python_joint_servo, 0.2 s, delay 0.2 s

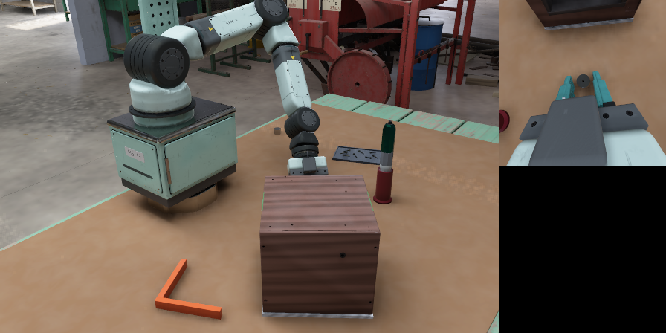R joints -89 78 -41 122 1 7 114, 337 128 26, 50 -50 -71, -71 -71 0, 38. Camera 890 -694 634, -61 66 -45, 75 66 -4
arm.servo_j([-1.546, 1.357, -0.719, 2.123, 0.017, 0.130, 1.986])
arm.gripper.move(0.038)

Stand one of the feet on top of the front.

arm.servo_j([-1.543, 1.371, -0.713, 2.114, 0.023, 0.124, 1.989])
